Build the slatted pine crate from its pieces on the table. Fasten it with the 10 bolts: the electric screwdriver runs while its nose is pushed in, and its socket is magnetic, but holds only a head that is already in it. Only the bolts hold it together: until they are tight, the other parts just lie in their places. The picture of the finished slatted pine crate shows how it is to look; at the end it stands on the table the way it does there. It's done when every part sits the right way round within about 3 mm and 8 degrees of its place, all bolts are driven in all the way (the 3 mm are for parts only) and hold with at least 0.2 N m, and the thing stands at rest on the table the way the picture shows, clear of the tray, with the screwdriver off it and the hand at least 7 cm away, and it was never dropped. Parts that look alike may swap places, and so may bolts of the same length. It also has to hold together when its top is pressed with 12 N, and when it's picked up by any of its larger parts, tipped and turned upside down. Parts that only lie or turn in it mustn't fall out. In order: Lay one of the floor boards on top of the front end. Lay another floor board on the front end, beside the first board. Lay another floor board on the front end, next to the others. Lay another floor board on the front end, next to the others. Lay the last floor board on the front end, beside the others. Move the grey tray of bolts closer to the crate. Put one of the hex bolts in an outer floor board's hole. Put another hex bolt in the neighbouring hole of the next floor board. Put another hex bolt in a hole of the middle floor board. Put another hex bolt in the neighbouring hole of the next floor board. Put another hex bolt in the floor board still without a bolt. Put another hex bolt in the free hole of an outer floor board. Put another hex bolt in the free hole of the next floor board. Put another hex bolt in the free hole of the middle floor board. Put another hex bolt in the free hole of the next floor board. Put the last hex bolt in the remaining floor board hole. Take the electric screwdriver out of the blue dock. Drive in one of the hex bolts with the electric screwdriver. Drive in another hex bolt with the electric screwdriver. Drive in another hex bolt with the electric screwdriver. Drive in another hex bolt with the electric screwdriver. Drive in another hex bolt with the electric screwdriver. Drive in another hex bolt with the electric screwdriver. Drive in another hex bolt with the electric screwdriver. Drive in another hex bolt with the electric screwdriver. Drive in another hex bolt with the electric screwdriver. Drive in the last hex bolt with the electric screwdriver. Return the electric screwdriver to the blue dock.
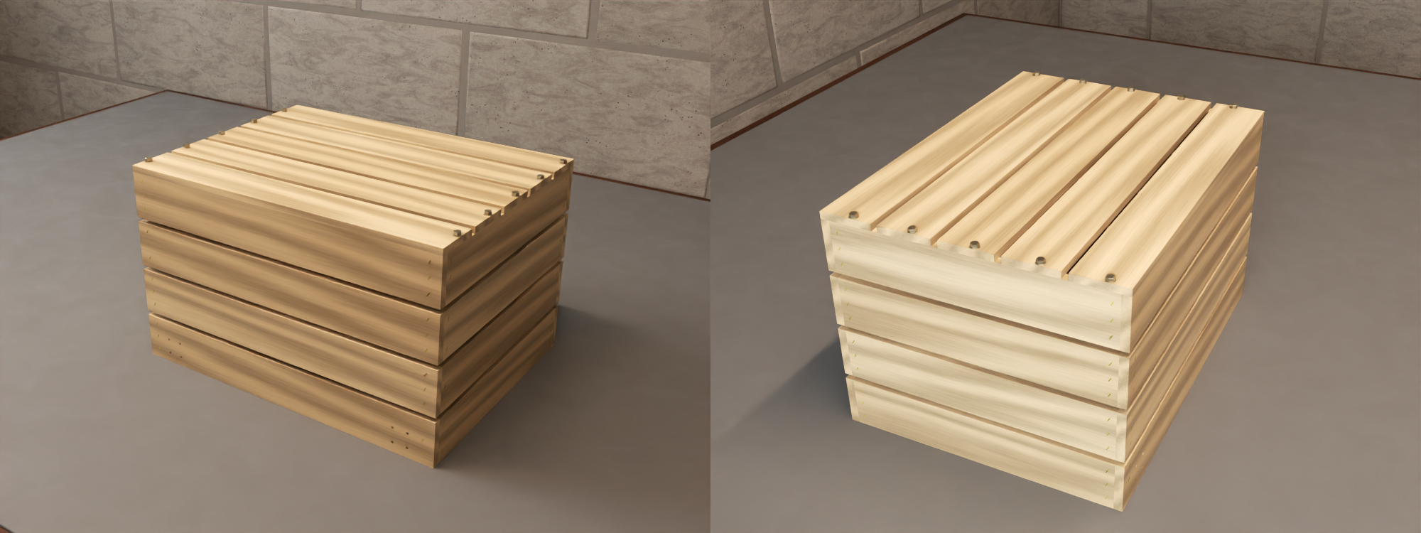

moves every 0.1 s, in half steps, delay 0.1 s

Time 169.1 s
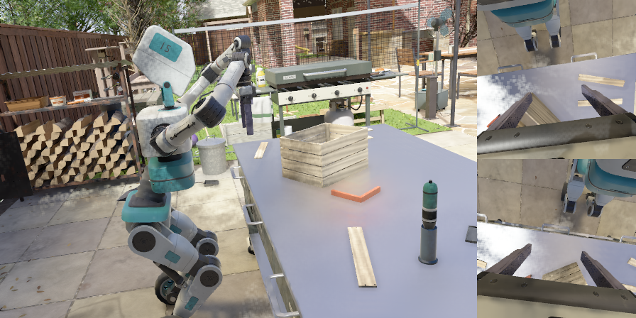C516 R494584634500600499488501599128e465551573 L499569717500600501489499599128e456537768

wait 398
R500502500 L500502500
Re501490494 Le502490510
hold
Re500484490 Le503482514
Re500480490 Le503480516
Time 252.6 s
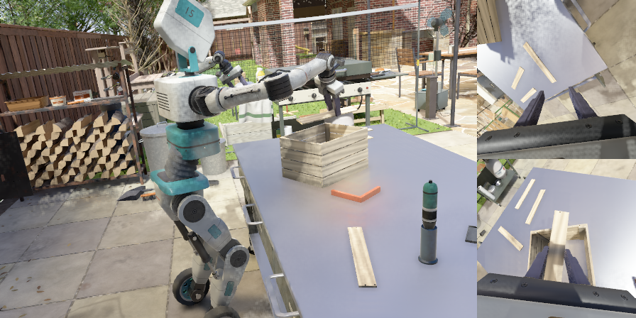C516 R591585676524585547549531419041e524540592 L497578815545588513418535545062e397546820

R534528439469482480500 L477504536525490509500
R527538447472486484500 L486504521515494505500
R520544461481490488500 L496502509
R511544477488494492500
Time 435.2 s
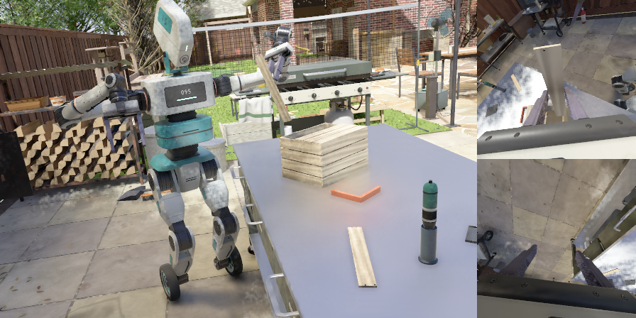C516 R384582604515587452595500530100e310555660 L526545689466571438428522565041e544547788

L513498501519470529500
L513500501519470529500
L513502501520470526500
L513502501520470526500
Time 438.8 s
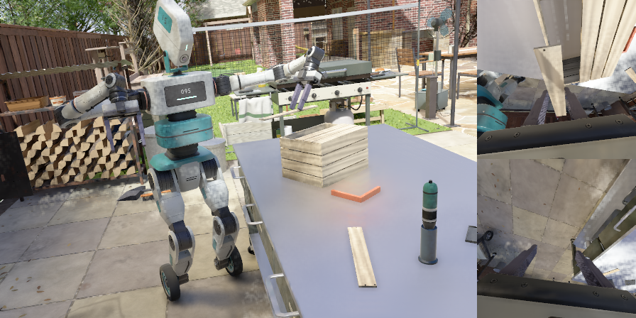C516 R384582604515587452595500530100e310554660 L549579692455582463559496419041e545547779

L502508500505494503500
L502502500
hold
hold
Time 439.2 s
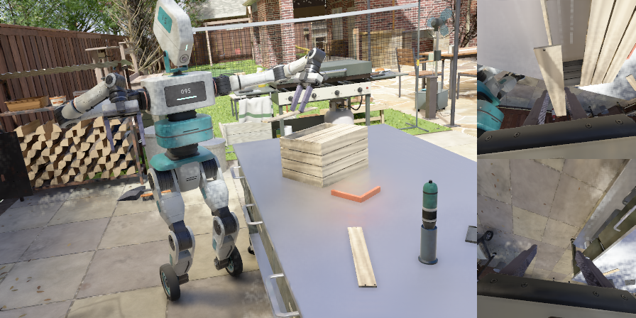C516 R384582604515587452595500530100e310554660 L550581692455582464562500421041e546547778

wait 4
B500500498
R490500502 L496500491500502500500 B500500487
R468500505500506500500 L485500471500506500500 B500500470
R445500510500510500500 L470498449500510500500 B500500455
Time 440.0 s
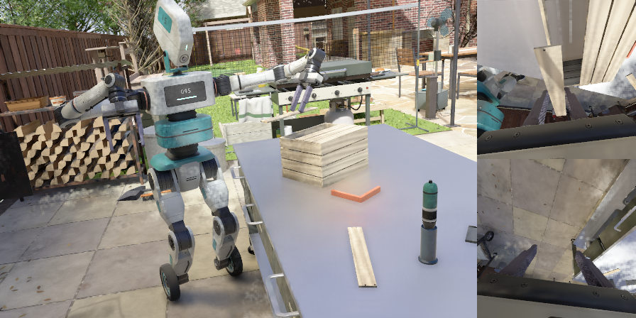C516 R381582605514587452596501529100e308554662 L549581689454582465560499420041e546547776

R439502514500512500500 L465498446500512500500 B500500450
R460500513500508500500 L476500466 B500500456
R497498503500500500500 L500502498 B500500471
R536498488500494500500 L527502531498492500500
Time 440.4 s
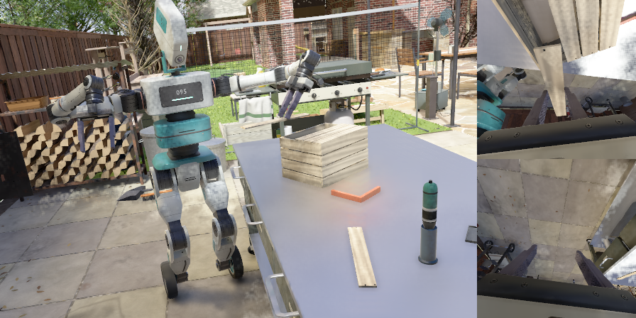C516 R348582614503586450600500507100e288553688 L529580660447582476541500409041e545546744

R558500477502490502500 L541500548498488500500
R553500480502490502500 L537500545500490500500
R530500489500494500500 L518500527500494500500
R509500496 L504498509
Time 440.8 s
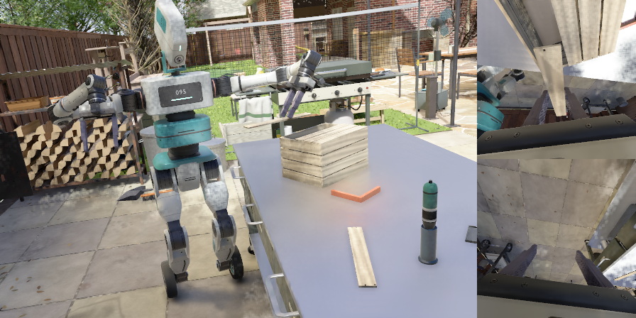C516 R357582611506587451599501513100e294555679 L536581667449582472546499411041e547547753

hold
hold
R500500500 L500500500
hold
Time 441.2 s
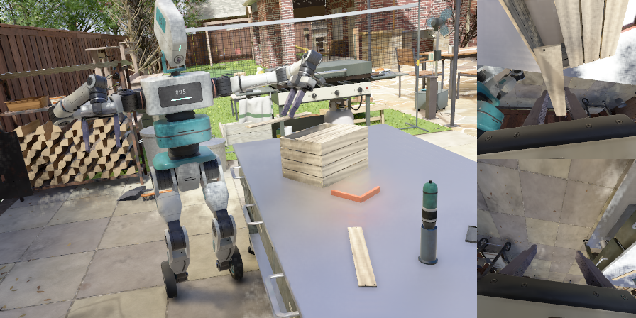C516 R358582611506587451599500513100e295555678 L536581668449582472547499412041e547548754

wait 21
L507502505
L523504511500496500500
L544508523500494500500
L563510535500492500500
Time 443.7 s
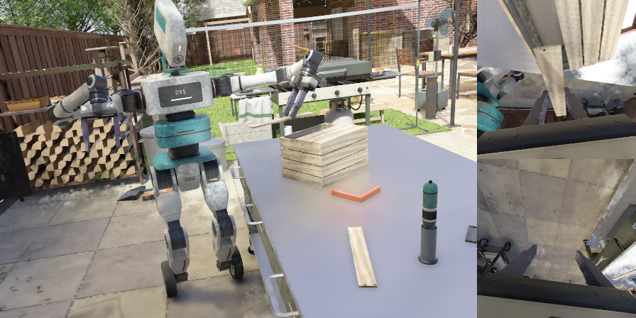C516 R358582611506587451599500513100e295555678 L541582671450582471549499413041e547548756

L575514543500490500500
L580516546500488500500
L582518545500488500500
L584516547502488500500
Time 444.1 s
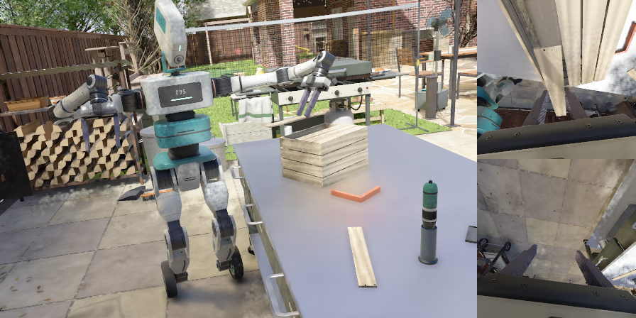C516 R358582611506587451599500513100e295555678 L556584680452581467555499417041e548549760

L579518544502488500500
L566522537502490498500
L551530528502494498500
L533540517500496500500
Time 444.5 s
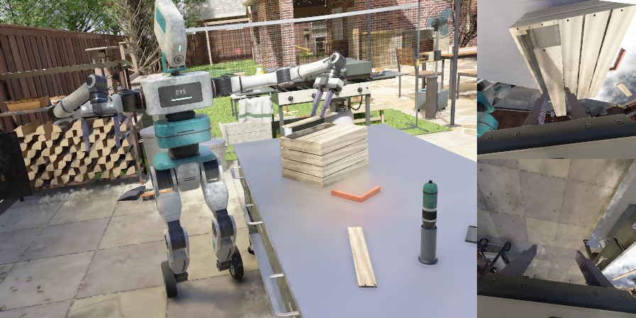C516 R358582611506587451599500513100e295555678 L573590689455582464562499422041e548550760

L516544509
L505538503
L502524500
L500510500
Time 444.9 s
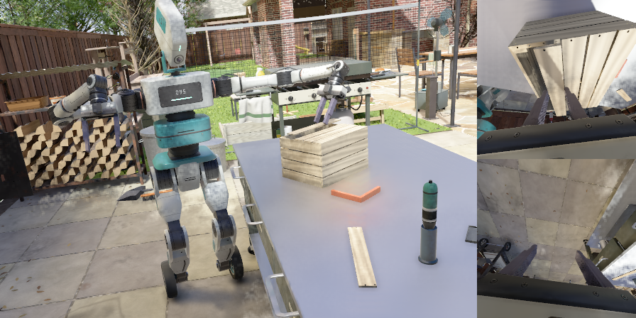C516 R358582611506587451599500513100e295555678 L575598690455581463563500422041e548552761

hold
hold
hold
hold
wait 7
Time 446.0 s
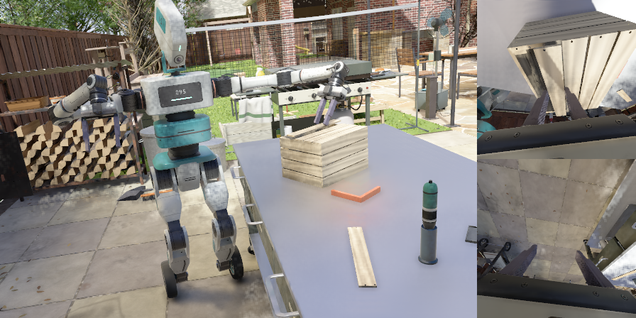C516 R358582611506587451599500513100e295555678 L576598690455581463563499422041e548552761

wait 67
L500502500497500497500
L500506502493500495500
L498508502491500496500
L497510503493500495500
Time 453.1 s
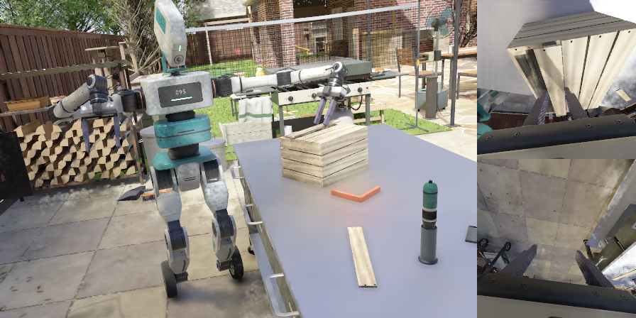C516 R358582611506587451599500513100e295555678 L576599691457581461563495422041e548553766

L498512502
L500510500
hold
L500502500
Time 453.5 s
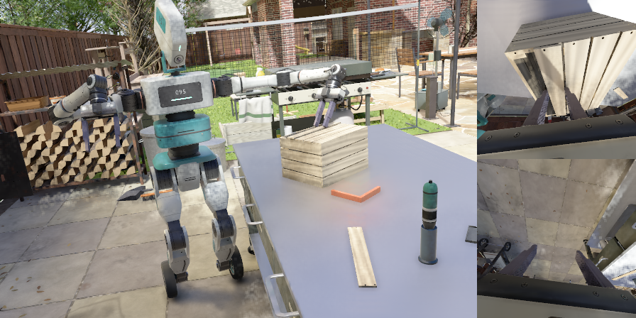C516 R358582611506587451599500513100e295555678 L575601691459581459563492422041e548554768

hold
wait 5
L500502500500500500514
L500502500500500500509
L500500500
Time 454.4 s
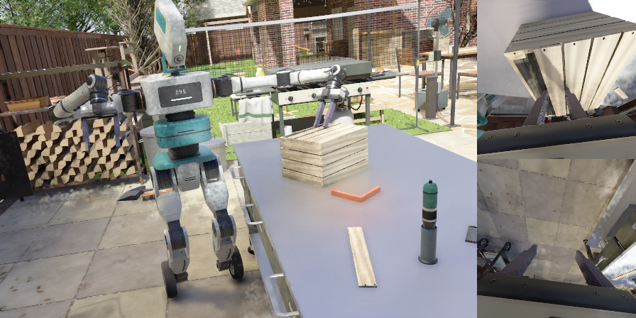C516 R358582611506587451599500513100e295555678 L575602691458581459563492422043e548554768

hold
hold
hold
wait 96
R498500500502502500500 L500494500500500500505
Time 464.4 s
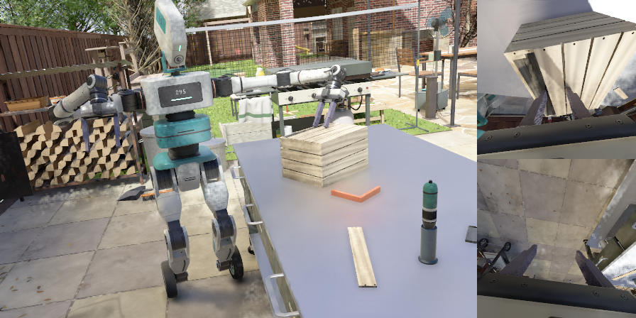C516 R358582611506587451599500513100e295555678 L575602691459581459563493422050e548554768

R492500502505510495500 L500476500
R486502503508522490500 L495458497499500496500
R477502505511534487500 L481450488497500488500
R471504507516542482500 L464454477496498480500
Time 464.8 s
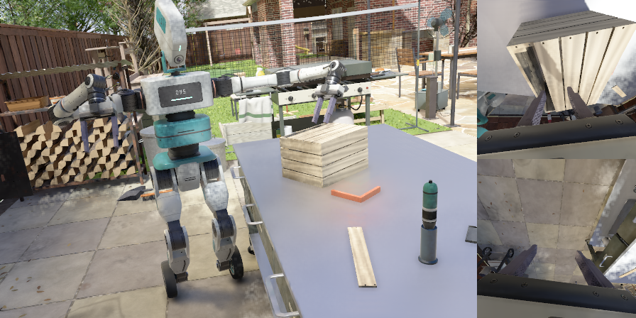C516 R355582611504589455600494497100e295555678 L573594690462582458562489423055e548552770

R471504507516544482500 L446466467496498472500
R469504507517544484462 L432476460496500464500
R469502507517546484500 L423478456495500460500
R469502507519550483500 L419478457497500460500
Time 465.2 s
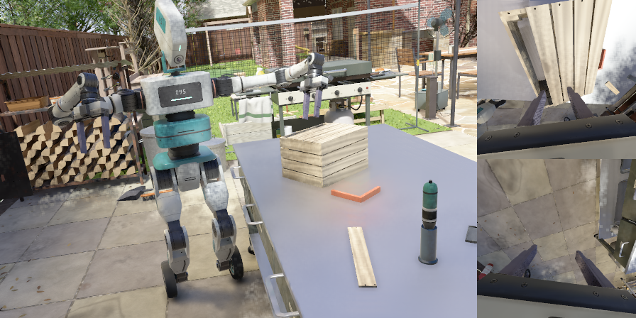C516 R348583613504594466591483462100e294554679 L559588681485588455558471424055e547552778

R469502507517550486500 L418478455497500460500
R469504507518550488500 L422480454500502461500
R467504507518550490500 L432482460500502465500e505482450
R467502507517552492500 L444484468501500469500
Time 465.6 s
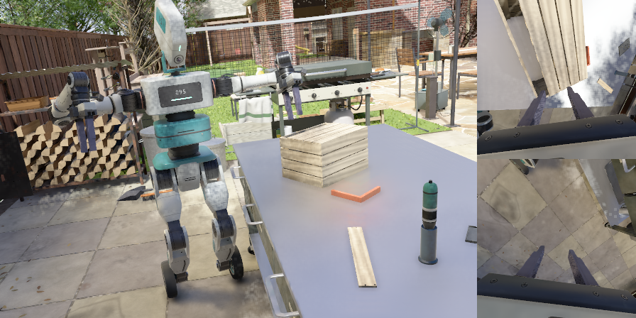C516 R342583614503597477570482431062e295554678 L544584673510588454548456424055e547551774

R467502509517552494500 L458488477501500477500
R469504509517552494500 L470492484501500485500
R471502507516550497500 L484496491
R469502507514548499500e503490497 L495498497
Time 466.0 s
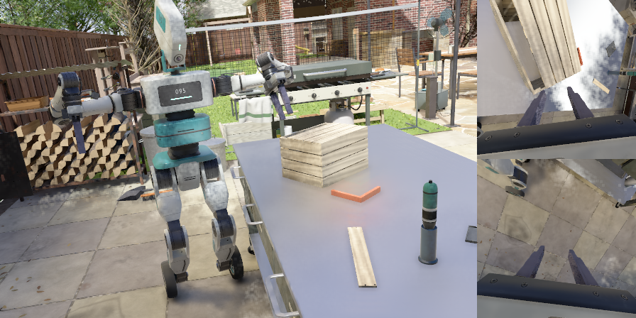C516 R335584616501599490537490408062e296553677 L536581668524586455540449424055e548548763

R473502506512544499500e498482502
R477502505510536500500e498480502 Le498504500
R482502504508526500500
R490496502506518499500e500492502
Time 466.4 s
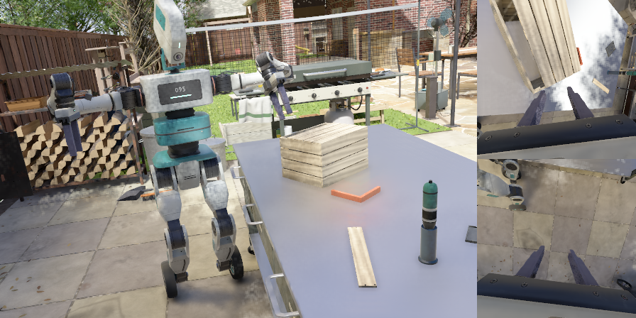C516 R329585617500600499507499400062e296550677 L535582668524586455540449424055e548546763

R496498501502508500500
hold
R500500500500500500500
hold
hold
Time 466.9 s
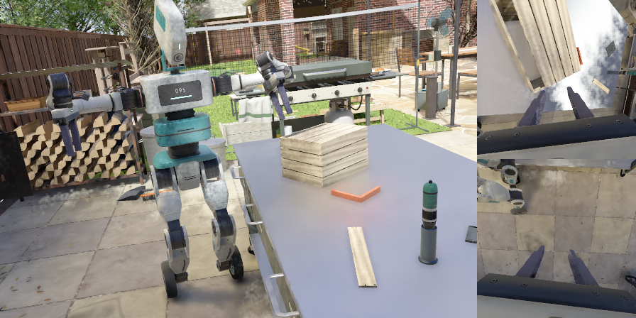C516 R328584617500600501501501400062e296549677 L536581668523586455540449424055e548547763

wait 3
B500500499
R493500506500502500500 L494500493500502500500 B500500489
R473500516500506500500 L482500475500506500500 B500500472
R449502530500510500500 L466500456500510500500 B500500456
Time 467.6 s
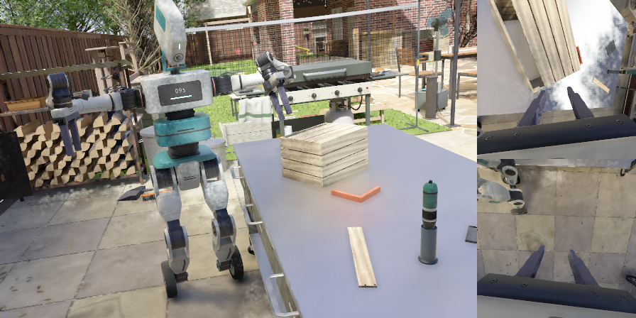C516 R326584618500600501499501400062e295549679 L534581666522586454539449423055e548547761

R445502537500512500500 L457498452500512498500 B500500449
R461500529500508500500 L466500467500508498500 B500500453
R492498508 L492500492500502500500 B500500466
R524500480500494500500 L525500519500494500500 B500500484
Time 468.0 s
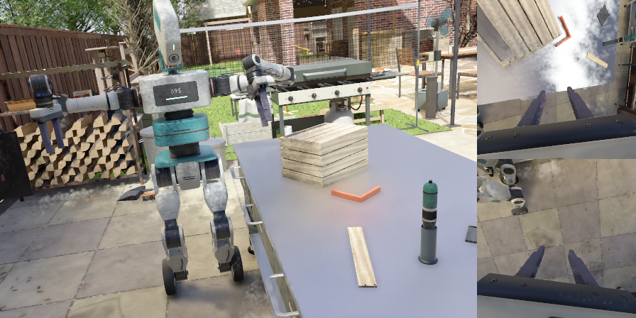C516 R298584639500600500478500403062e280550705 L511581641513586451522449417055e545546731

R546500459500488500500 L545500537498490500500
R548500459502488500500 L546502541498490502500
R533498472 L531500530500492502500
R515500484500498500500 L513498513
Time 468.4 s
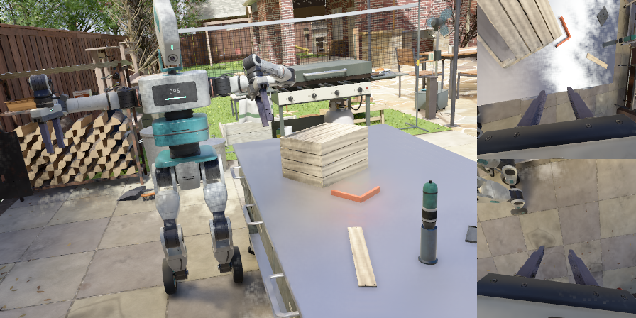C516 R303584635501600501482501402062e283549699 L517581645514586451525449418055e547548737

hold
hold
hold
hold
hold
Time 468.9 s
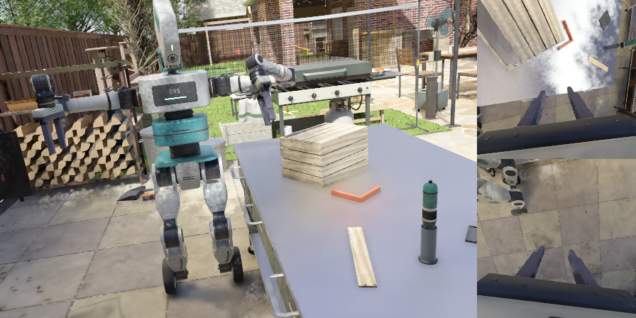C516 R304584634501600501482501402062e283549698 L517581646515586451526449418055e547548738

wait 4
B501500500
B505500500
B513500500
B522500500
B531500500
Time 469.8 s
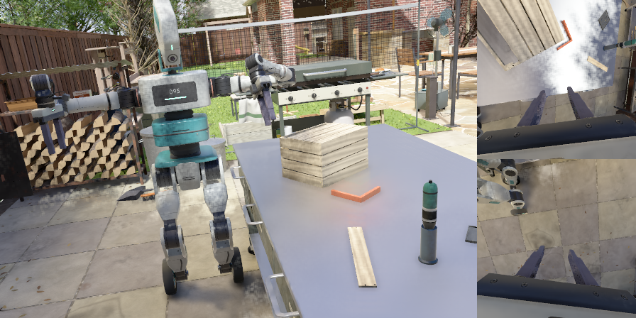C516 R304584632501600500482501402062e284549696 L517581644515586451526449418055e547548735

B538500500
B545500500
B551500501
B556500501
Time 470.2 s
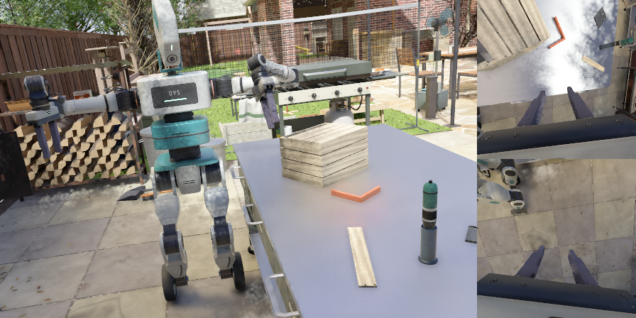C516 R307584615501600500482501402062e286549680 L520581628515586451526449418055e549548719

B560500500
B564500500
B566500500
B568500500
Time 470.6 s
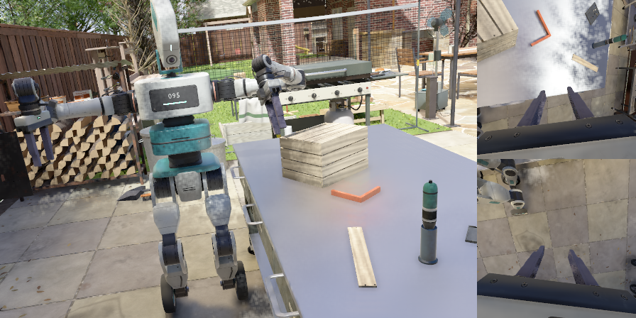C516 R311584585501600501482501402062e290549646 L524581598515586451526449418055e554548685

B569500500
B568500501
R502500498 B567500501
L500500502 B564500500
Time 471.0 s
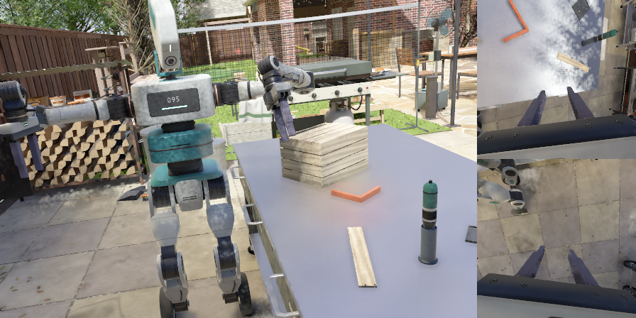C516 R315584554501600501483501402062e295549615 L528581567515586451526449418055e558548655

R498500502 L500500500 B561500500
B556500500
B551500500
B545500500
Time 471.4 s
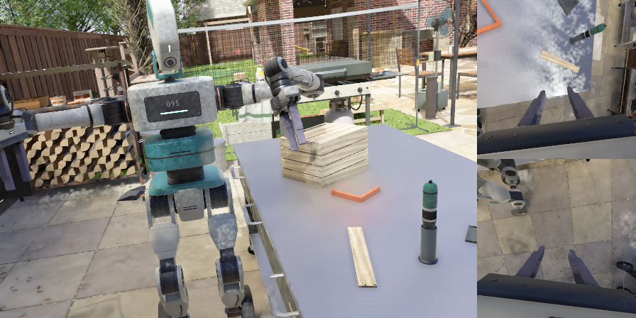C516 R319584528501600501482501402062e298549590 L532581541515586451526449418055e561548630

B538500501
B531500501
B523500500
B515500500
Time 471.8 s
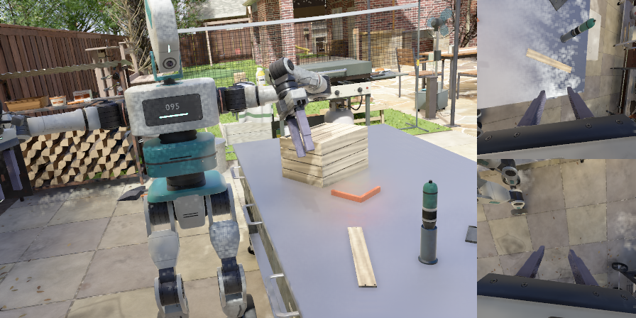C516 R321584513501600501483501402062e300549578 L534581527515586451526449418055e563548618

hold
R502498500 L501498504 B501500502
R505498497 L506498507 B500500507
R514500489500496500500 L513500511500496500500 B500500515
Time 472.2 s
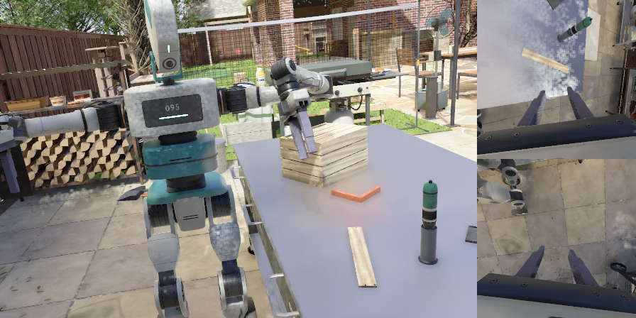C516 R322584509501600501483501401062e300549574 L535581523515586451526449418055e563548615

R522500481500494500500 L518502518500494500500 B500500522
R526500480500494500500 L522500524500494500500 B500500528
R527500482500494500500 L522500524500494500500 B501500534
R527500484500494500500 L519500522500496500500 B501500540
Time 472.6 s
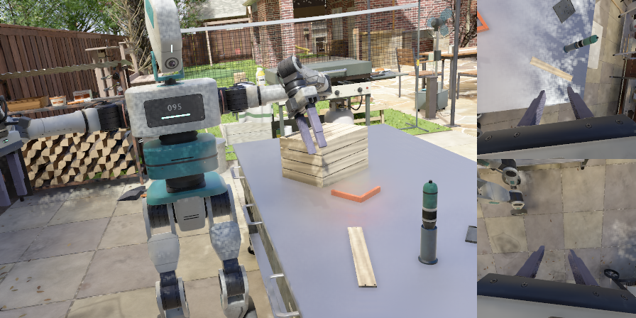C516 R334584500501600501493501400062e307549562 L545581535520586453534449421055e565548628

R527500484500496500500 L517502523500496500500 B500500546
R526500486498496500500 L516500525500494500500 B500500552
R526498488498494500500 L513500524500494500500 B500500557
R524500488 L513500522500496500500 B500500561
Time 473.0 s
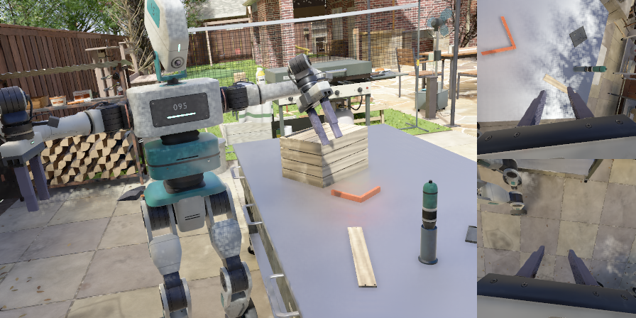C516 R360584486501600501511501401062e322549542 L561581558528586457548449429055e563549653

R523500491500496500500 L511500520500496500500 B500500565
R521500495500496500500 L509500521500496502500 B500500569
R521500495500496500500 L506500519500496502500 B500500573
R520500496498496500500 L506500519500496500500 B500500576
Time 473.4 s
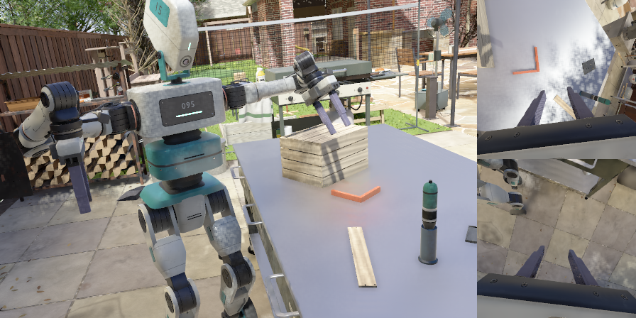C516 R396584474500600502533501406062e347549521 L575581591537586465563449442055e555549685

R518500498498496500500 L503500516 B500500578
R513500501 L501500514502498500500 B500500580
R510500500500498500500 L501500512502496500500 B500500582
R508500500 L500500508 B500500582
